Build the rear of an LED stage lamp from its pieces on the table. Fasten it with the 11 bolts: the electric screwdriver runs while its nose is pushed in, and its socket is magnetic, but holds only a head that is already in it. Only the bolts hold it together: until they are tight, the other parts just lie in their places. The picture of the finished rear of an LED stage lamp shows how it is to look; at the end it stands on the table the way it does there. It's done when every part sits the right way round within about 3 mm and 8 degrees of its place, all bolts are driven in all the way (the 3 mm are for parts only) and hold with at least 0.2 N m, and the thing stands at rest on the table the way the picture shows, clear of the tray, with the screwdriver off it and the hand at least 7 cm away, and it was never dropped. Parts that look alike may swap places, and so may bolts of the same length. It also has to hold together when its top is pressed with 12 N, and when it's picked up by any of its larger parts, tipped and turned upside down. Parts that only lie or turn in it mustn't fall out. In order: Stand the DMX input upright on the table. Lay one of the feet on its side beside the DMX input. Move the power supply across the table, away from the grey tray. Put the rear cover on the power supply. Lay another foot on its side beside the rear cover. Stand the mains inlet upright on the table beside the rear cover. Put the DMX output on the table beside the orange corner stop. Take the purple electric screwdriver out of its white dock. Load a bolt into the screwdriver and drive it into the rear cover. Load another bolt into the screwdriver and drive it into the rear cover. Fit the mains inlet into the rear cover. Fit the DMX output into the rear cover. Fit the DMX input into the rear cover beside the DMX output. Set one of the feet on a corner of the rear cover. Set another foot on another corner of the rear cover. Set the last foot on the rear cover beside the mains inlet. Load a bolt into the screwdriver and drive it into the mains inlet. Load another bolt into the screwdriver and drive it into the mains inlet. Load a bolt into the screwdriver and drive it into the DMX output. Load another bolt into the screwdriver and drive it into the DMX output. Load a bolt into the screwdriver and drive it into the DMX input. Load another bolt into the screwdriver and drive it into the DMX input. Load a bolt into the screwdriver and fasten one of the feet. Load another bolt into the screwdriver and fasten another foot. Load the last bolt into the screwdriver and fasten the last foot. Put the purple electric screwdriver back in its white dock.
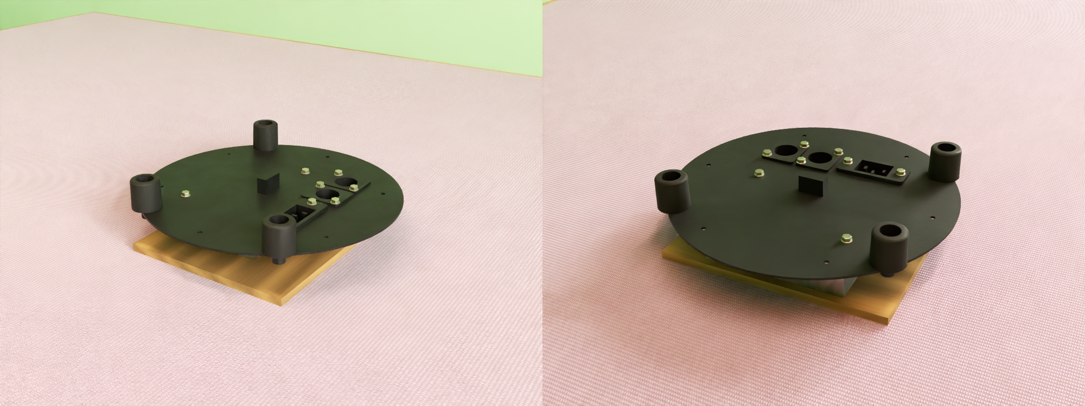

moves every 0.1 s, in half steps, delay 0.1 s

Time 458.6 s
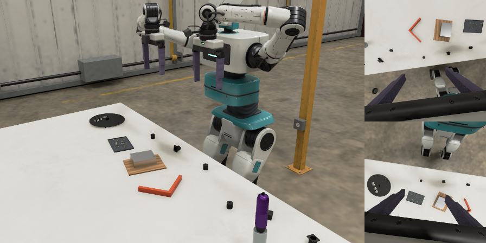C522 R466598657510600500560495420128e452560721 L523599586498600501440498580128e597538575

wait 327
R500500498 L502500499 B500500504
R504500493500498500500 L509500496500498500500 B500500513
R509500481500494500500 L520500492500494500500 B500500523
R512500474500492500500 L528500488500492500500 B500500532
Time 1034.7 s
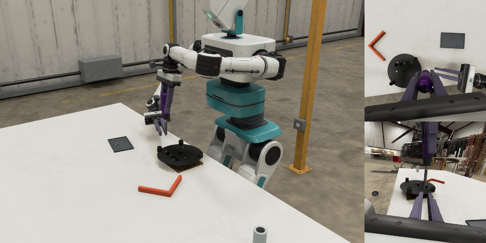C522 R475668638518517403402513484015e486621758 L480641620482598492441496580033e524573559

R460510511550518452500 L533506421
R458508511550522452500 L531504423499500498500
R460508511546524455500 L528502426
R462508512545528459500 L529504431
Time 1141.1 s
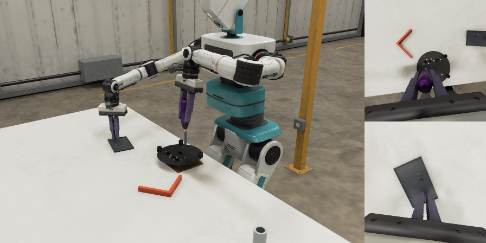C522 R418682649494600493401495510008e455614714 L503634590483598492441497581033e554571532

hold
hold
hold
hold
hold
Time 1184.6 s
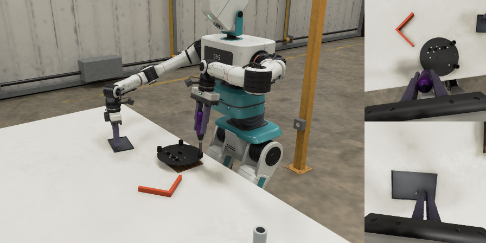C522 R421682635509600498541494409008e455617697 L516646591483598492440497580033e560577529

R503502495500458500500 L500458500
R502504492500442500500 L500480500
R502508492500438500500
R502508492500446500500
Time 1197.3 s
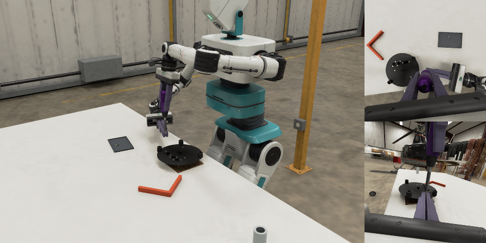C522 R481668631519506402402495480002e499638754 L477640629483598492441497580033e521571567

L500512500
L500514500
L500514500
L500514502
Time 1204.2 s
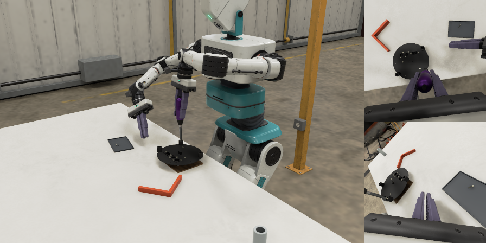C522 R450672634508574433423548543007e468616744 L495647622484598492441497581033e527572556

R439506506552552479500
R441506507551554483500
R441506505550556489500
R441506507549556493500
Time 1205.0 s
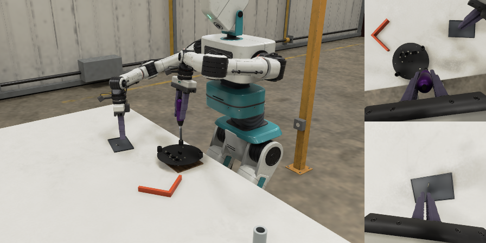C522 R421677634494600504500496600007e454613707 L495647622484598492441497581033e527573556

R490528500
R498524500
R500516500500500502500
hold
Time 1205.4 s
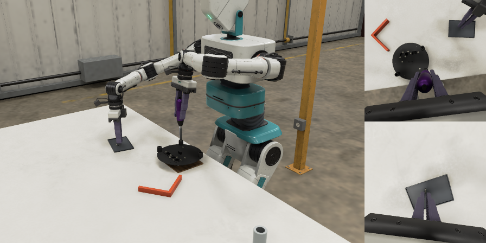C522 R419682635493600506502494600007e454614705 L495647622484598492441497581033e527573556

hold
hold
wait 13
L500502500
L500504500
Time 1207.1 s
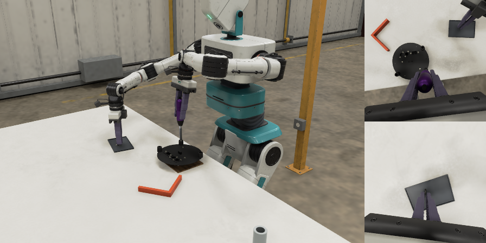C522 R419682635493600506502494600007e454615706 L495648622484598492441497581033e527573556

L500506498
L500506498
L502506500
L500506500
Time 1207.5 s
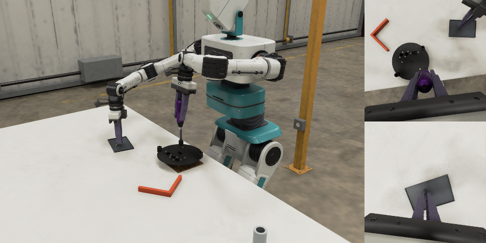C522 R419682635493600506502494600007e454615706 L495649622484598492441497581033e527573555

hold
L500504500
hold
hold
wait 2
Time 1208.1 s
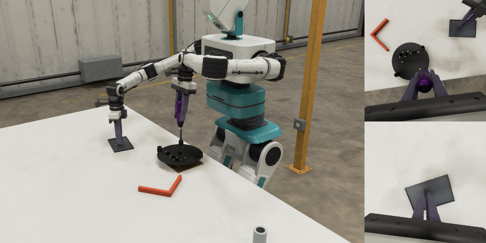C522 R419682635493600506502494600007e454615706 L495649622484598491441497581033e527573556

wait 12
L502500500
L502498500
hold
hold
hold
L500500500
L500502500
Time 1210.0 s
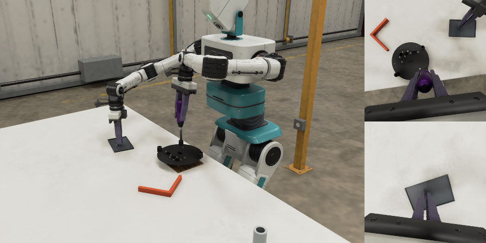C522 R419682635493600506502494600007e454615706 L495649622484598492441497581033e527574555

L502502500
hold
L500500502
hold
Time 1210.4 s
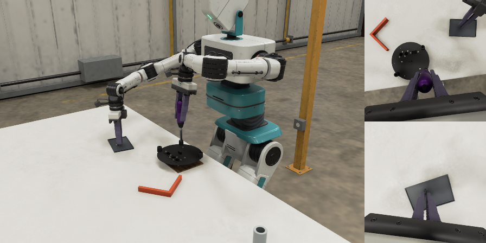C522 R419682635493600506502494600007e454615706 L495650622484598492441497581033e527574556

L500498500
hold
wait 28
L498502500
L498504500
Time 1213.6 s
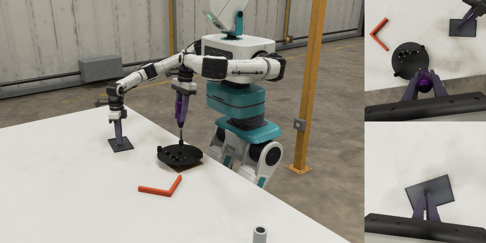C522 R419682635493600506502494600007e454615706 L495650622484598492441497581033e527574556

L500504500
L500502500
L500502500
L500504500
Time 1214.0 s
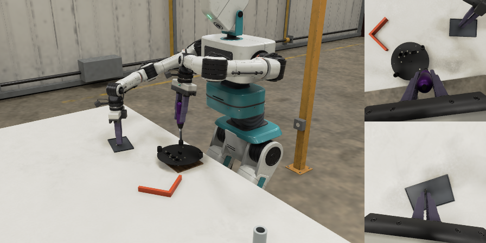C522 R419682635493600506502494600007e454615706 L495651622484598492441497581033e527574556

hold
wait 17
R498506500 L500504500
R499512498500498500500 L500508502
R499516498500496500500 L500510502
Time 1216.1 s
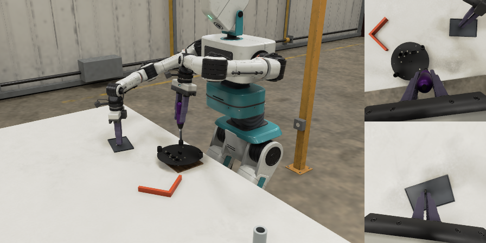C522 R419683635493600506502494600007e454615705 L495651622484598491441497581033e527575556

R499514498 L500510502
R500508500
L502508500
hold
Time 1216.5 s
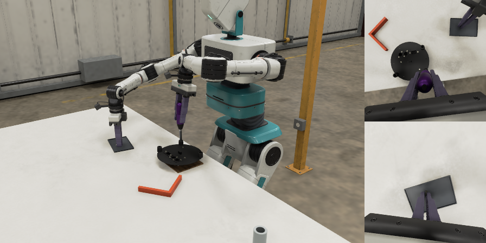C522 R419685634493600506501494600007e455616705 L495652622484598491441498581033e527575556

R500502500500500500493
hold
hold
hold
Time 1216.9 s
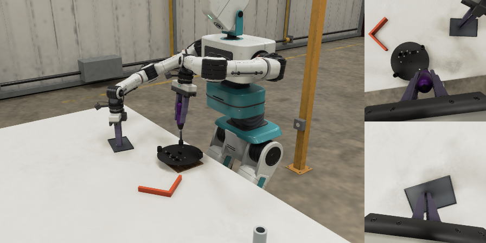C522 R419685634493600506501494600002e455616705 L495652622483598491441497581033e527575556

hold
hold
L500508500
hold
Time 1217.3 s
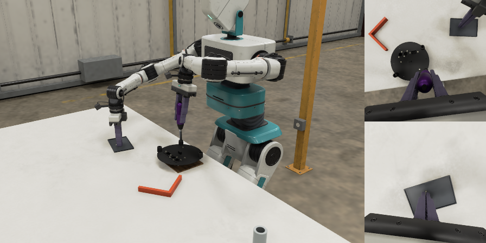C522 R419685634493600506501494600002e455616705 L495652622483598491441497581033e527575556

hold
L502508500
hold
hold
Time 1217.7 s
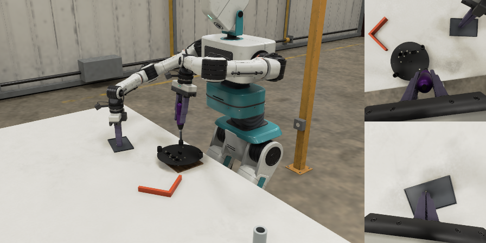C522 R419685634493600506501494600002e455616705 L495652622483598491441497581033e527575556

L500510500
hold
hold
hold
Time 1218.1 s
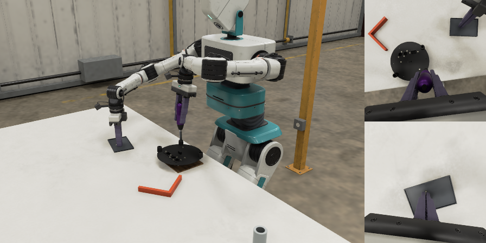C522 R419685634493600506501494600002e455616705 L495652622484598491441497581033e527575556

L500510500
hold
L501510502
hold
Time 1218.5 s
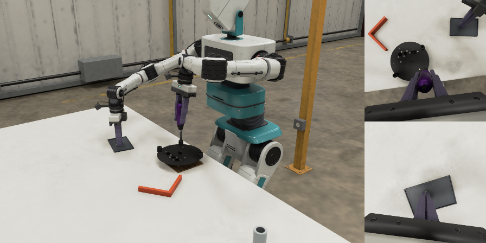C522 R419685634493600506501494600002e455616705 L495652622483598491441498581033e526575556

L502510500
L500510500
L500512500
hold
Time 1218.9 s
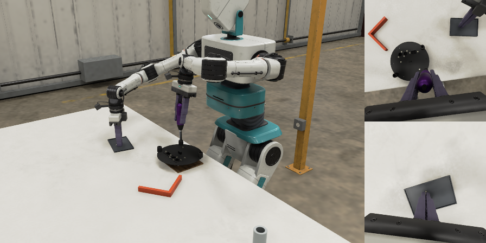C522 R419685634493600506501494600002e455616705 L495652622484598491441498581033e526575556

hold
hold
L502512500
hold
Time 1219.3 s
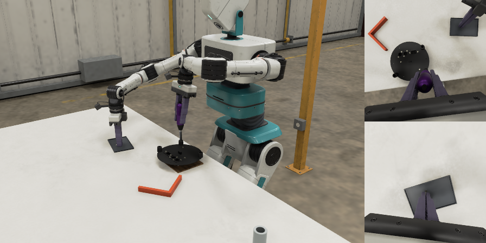C522 R419685634493600506501494600002e455616705 L495653622483598491441497581033e526575556

hold
L500512500
hold
hold
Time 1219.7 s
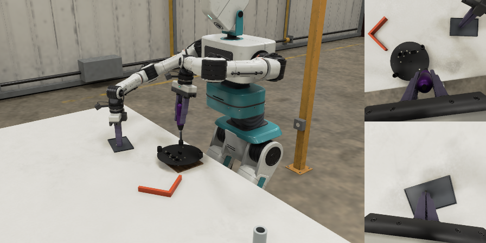C522 R419685634493600506501494600002e455616705 L495653622484598491441497581033e526575556

L502512500
hold
hold
hold
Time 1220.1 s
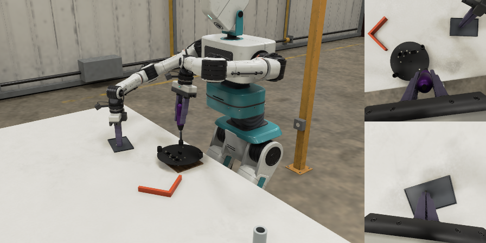C522 R419685634493600506501494600002e455616705 L495653622483598491441497581033e526575556

hold
hold
hold
hold
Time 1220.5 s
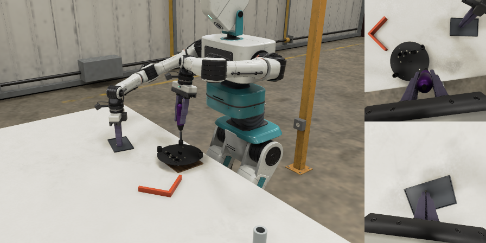C522 R419685634493600506501494600002e455616705 L495653622483598491441497581033e526576556

hold
hold
hold
hold
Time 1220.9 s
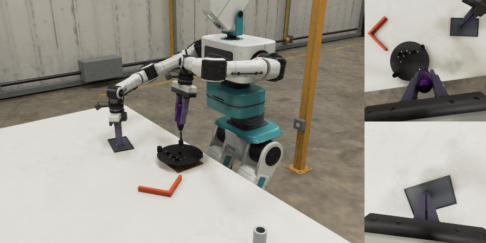C522 R419685634493600506501494600002e455616705 L495653622483598491441497581033e526576556

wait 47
R500492500
R500476500
R513470497490488498500
R533478491475468494500
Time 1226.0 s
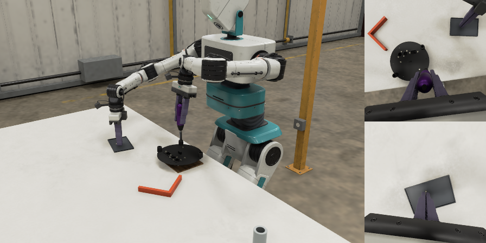C522 R421681634493600503497497600002e454614707 L495653622483598491441497581033e527576556

R548488489464452496500
R557490487457446498500
R561490486454446502500
R561490486452446505500
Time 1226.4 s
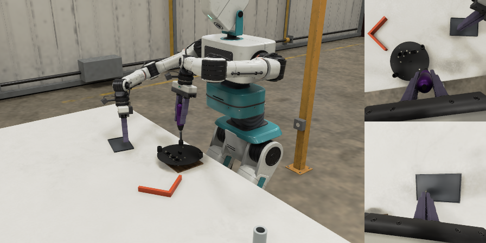C522 R432678632498597475464523590002e459617725 L495653622483598491441497581033e526576556

R561490486450446511500
R561490486449450515500
R559488487448454521500
R558486489447456524500
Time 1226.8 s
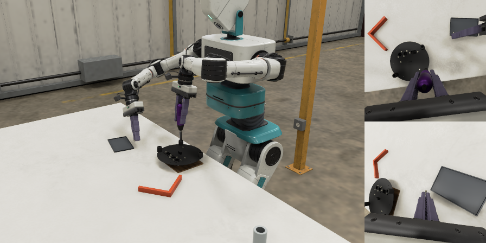C522 R447674630505581441430545556002e467618742 L495653622483598491441497581033e526576556

R560484491446458526500 L502500500
R560484491446460530500 L502486500
R560484491447466535500 L501470502
R560484491446470537500 L500450502
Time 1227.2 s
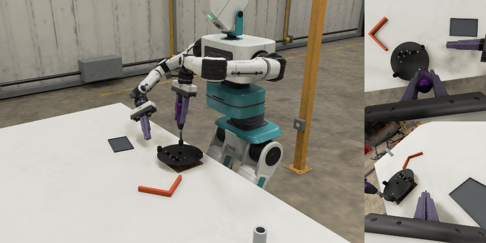C522 R464670630513549414408538507002e477620752 L495650622483598491441497581033e527574556

R560484491446474539500 L486444507
R560484491445478540500 L460452513
R555486494450484537500 L440460521
R542488498458490531500 L431466523
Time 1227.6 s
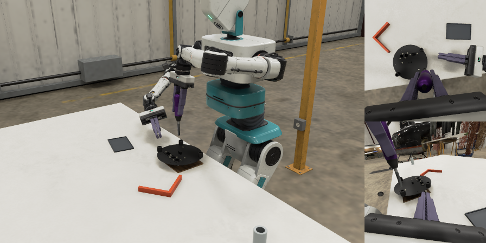C522 R476668631518520404402511484002e493633755 L489640624484598492441497581033e525569560

R527492498472494522500 L435476522
L451488517
L469498509
L487508503
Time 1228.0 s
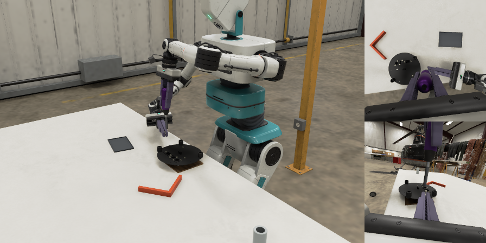C522 R481667631520506402402496480002e499638754 L477636629484598491441497581033e521568568

R502500500500500500500 L498510500
hold
L502500500
hold
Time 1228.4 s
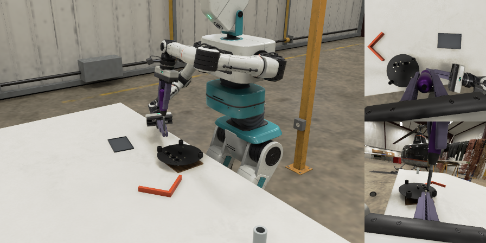C522 R481667631520506402402496480002e499638754 L476638629484598492441497581033e521569567

hold
L500498500
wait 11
L502502500
L506504501
L506506501
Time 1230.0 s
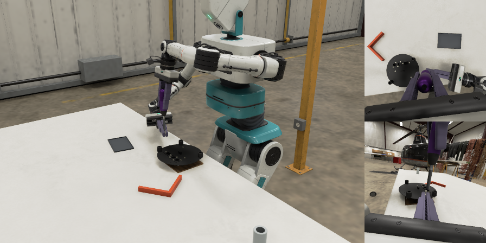C522 R481667631520506402402496480002e499638754 L476638629484598492441497581033e521570567

L504504501
L504504501
L502504500
hold
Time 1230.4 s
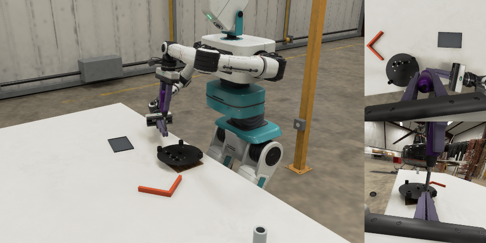C522 R481667631520506402402496480002e499638754 L477640629483598492441497581033e521570567

hold
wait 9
L500504500
L500508500
L500512500
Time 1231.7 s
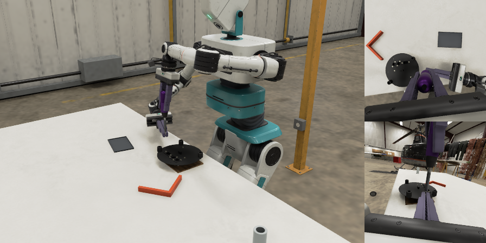C522 R481668631520506402402496480002e499638754 L477640629483598492441497581033e521570567

L500514498
L500512500
L502510500
hold
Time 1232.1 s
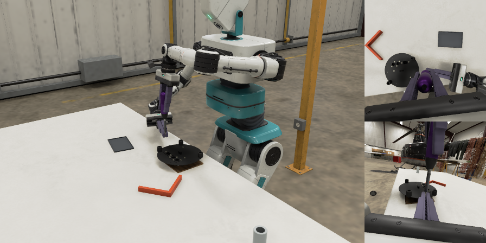C522 R481668631520507402402496480002e499637754 L477642629483598492441497581033e521571567

L500506502
hold
L500506500500500500500
hold
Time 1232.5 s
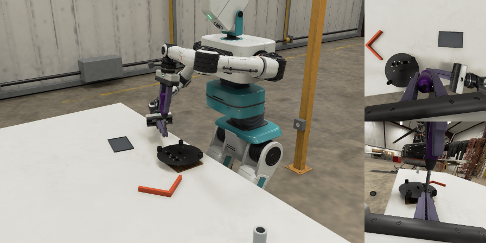C522 R481668631520507402402496480003e499638754 L477642629484598491441497580033e521571567

hold
L500502502
L500498502
L501496502
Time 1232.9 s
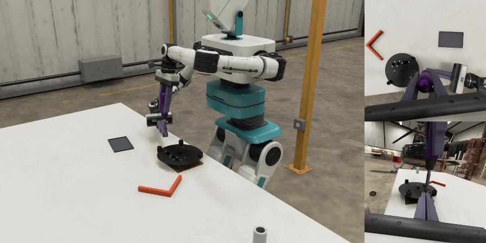C522 R481667631520506402402496480002e499638754 L477641629484598491441498580033e521571568

L502496500
hold
hold
hold
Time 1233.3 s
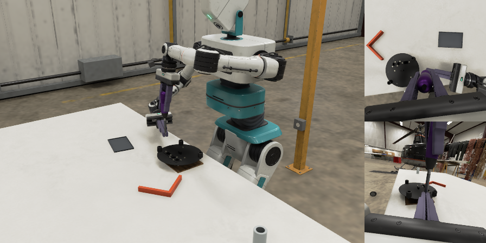C522 R481667631520506402402496480001e499638754 L477641629483598491441497581033e521570567

hold
L500500502
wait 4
R500500500500500500515
R500500500500500500511
